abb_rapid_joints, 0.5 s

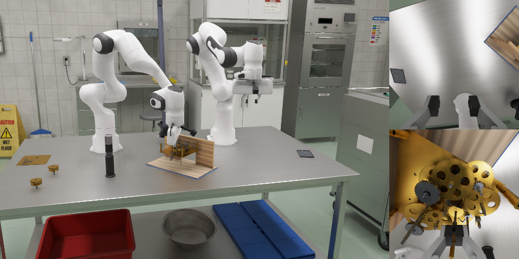R joints 8 16 30 132 -4 39 -27, 451 -33 138, -13 2 -99, 92 -38 -12, 3. L joints -53 -31 50 135 25 68 -31, 499 341 349, 0 1 -100, -23 -97 -1, 38. Camera 2079 -364 663, -93 25 -26, 25 97 2
T_ROB_R: MoveAbsJ [7.9,15.8,30.4,132.0,-3.7,39.2,-26.6], vmax, fine, tool0;
T_ROB_R: g_MoveTo 2.6;
T_ROB_L: MoveAbsJ [-53.5,-31.3,50.0,135.5,25.2,67.9,-31.4], vmax, fine, tool0;
T_ROB_L: g_MoveTo 37.8;

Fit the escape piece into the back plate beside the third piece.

T_ROB_R: MoveAbsJ [7.8,15.0,30.3,133.6,-3.7,36.5,-26.3], vmax, fine, tool0;
T_ROB_R: g_MoveTo 0.0;
